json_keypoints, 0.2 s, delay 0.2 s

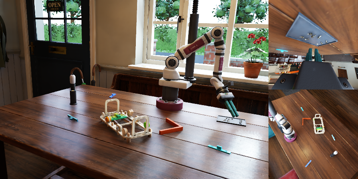R 55 395 46, 56 57 -60, -69 72 4, 9. Camera 1375 488 471, -85 -46 -24, -49 87 3
{"arm": {"points": [-12.5, 327.5, 118.5, 65.0, 385.0, 45.6, 44.9, 406.0, 46.6]}}

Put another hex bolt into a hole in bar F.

{"arm": {"points": [-25.2, 326.1, 101.2, 49.1, 387.6, 28.3, 26.9, 407.2, 28.2]}}
